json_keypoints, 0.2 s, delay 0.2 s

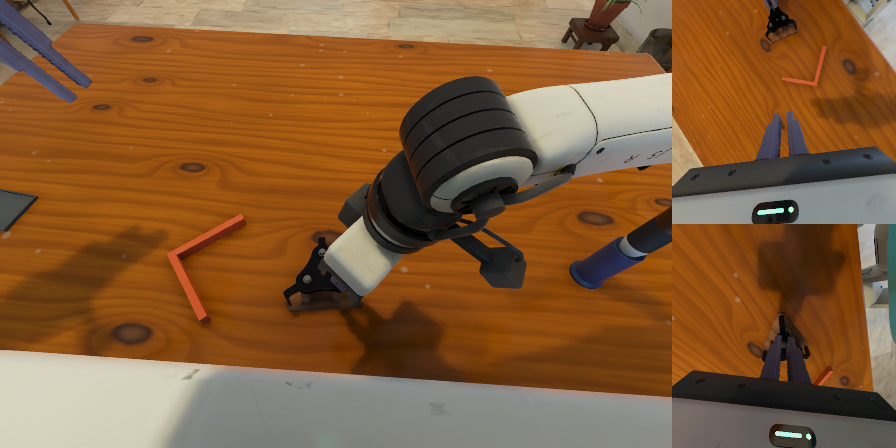R 302 1 77, 9 24 -97, -79 61 8, 11. L 432 319 258, 11 -31 -94, -84 48 -26, 12. Base. Head 4 57. Camera 140 5 452, 54 3 -84, 6 -100 0
{"right": {"points": [291.4, -27.7, 193.1, 314.5, -8.0, 76.0, 290.3, 10.6, 78.3]}, "left": {"points": [418.7, 356.9, 371.5, 419.2, 327.0, 254.2, 445.7, 311.9, 262.4]}, "base": [0.0, 0.0, 0.000], "head": [0.064, 0.994]}

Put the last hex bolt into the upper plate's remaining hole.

{"right": {"points": [295.2, -17.6, 192.8, 310.0, -5.8, 73.9, 294.3, 6.5, 74.9]}, "left": {"points": [419.0, 356.8, 371.5, 419.5, 326.9, 254.2, 445.9, 311.8, 262.4]}}
